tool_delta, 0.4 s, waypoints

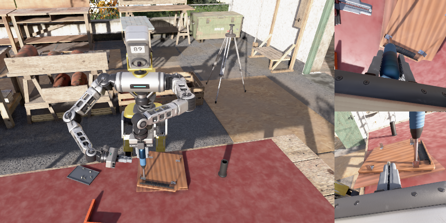R -203 924 963, 98 19 2, 2 0 -100, 2. L -121 820 889, 1 100 0, 100 -1 2, 32. Base. Camera 1005, 0 53 85, 100 0 0

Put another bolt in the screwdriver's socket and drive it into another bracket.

R500500500500500500499 L499501505500500500490 B500500500
